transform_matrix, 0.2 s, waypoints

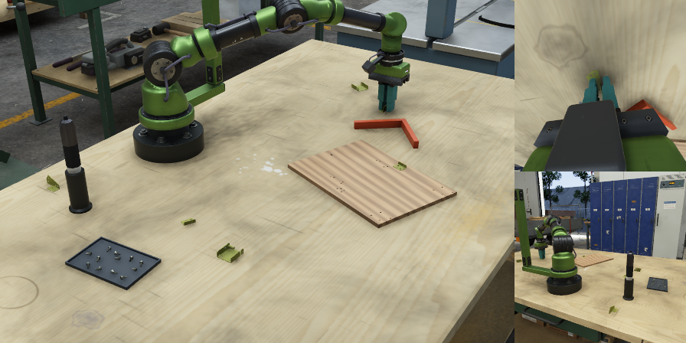R 334 492 775, 0 0 -100, 100 -1 0, 12. Camera 1064 -1059 1503, -53 70 -48, 80 59 -2
matrix: 0.009 1.000 0.001 0.334 1.000 -0.009 0.005 0.492 0.005 0.001 -1.000 0.775; gripper: 0.012

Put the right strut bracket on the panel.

matrix: 0.009 1.000 0.001 0.334 1.000 -0.009 0.005 0.492 0.005 0.001 -1.000 0.776; gripper: 0.000
